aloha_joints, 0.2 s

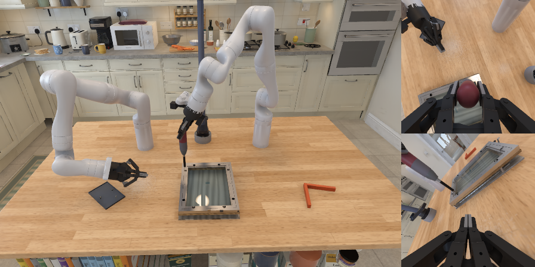R joints -32 60 -5 101 -42 78 116, 407 -276 86, -20 91 -37, 73 -12 -67, 0. L joints 43 22 1 94 -29 57 -98, 341 -92 257, -14 -41 -90, -94 34 0, 34. Camera 1246 -21 798, -86 1 -52, 2 100 -2
[0.742, 0.385, 0.010, 1.649, -0.504, 0.987, -1.704, 0.40, -0.567, 1.046, -0.090, 1.762, -0.732, 1.368, 2.028, 0.00]

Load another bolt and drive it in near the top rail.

[0.739, 0.394, 0.008, 1.660, -0.506, 0.978, -1.691, 0.01, -0.508, 0.991, -0.006, 1.779, -0.762, 1.363, 1.815, 0.00]
